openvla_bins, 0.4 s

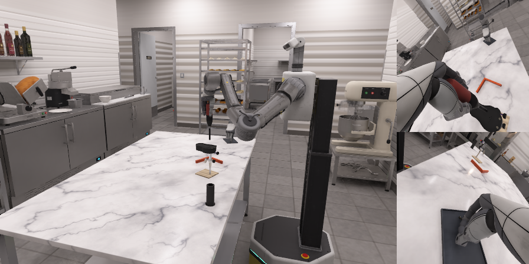R 283 77 2376, 0 97 25, -41 23 -89, 0, tips 19 45 122, 20 57 123, 7 48 69, -11 46 61. L 65 -104 1605, 2 97 25, 23 23 -94, 28, tips 15 -29 134, 26 -73 135, 7 -74 135, -11 -68 131. Base. Camera 1424, 0 -97 -24

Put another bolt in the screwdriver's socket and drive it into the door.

120 117 94 161 144 118 0 128 128 128 128 128 128 128 128 128 128 128 128 129 103 182 126 132 112 32 128 128 128 128 128 128 128 128 128 128 128 128 128 128 128
